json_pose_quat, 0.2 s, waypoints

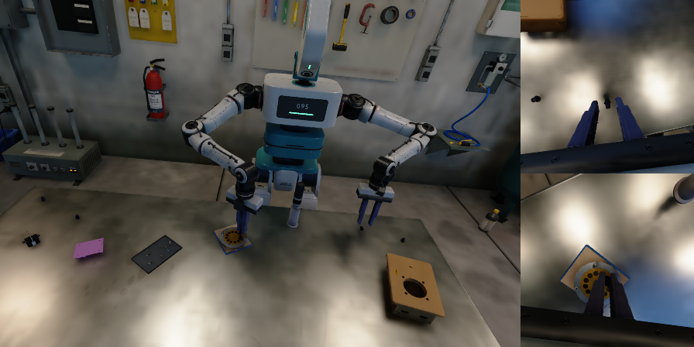R 496 -202 53, 0 0 -100, 50 87 0, 10. L 399 304 56, 10 -1 -99, -10 -100 0, 34. Base. Camera 1304 -185 855, -83 3 -56, -3 100 9
{"right": {"position": [0.496, -0.202, 0.053], "rotation": [0.001, -0.257, -0.966, 0.000], "gripper": 0.010}, "left": {"position": [0.399, 0.304, 0.056], "rotation": [0.003, 0.997, -0.050, 0.052], "gripper": 0.034}, "base": [0.000, 0.000, 0.000]}

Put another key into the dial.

{"right": {"position": [0.497, -0.202, 0.047], "rotation": [-0.003, -0.255, -0.967, -0.003], "gripper": 0.000}, "left": {"position": [0.399, 0.304, 0.057], "rotation": [0.006, 0.998, -0.045, 0.049]}}
